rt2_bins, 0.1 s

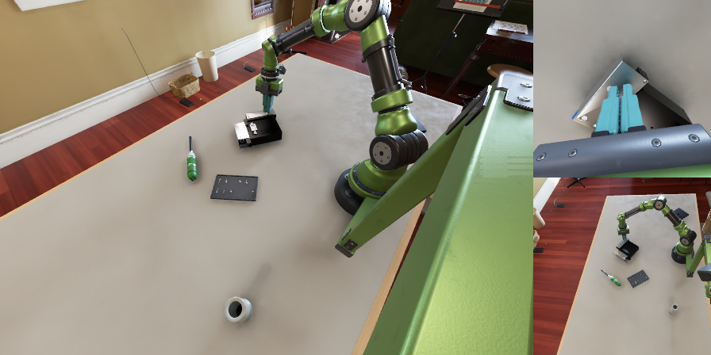R 484 -99 63, -2 12 -99, -96 -27 -1, 6. Camera 28 444 537, 38 -45 -81, -76 -65 0

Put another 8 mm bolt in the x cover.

0 128 128 128 128 128 128 255
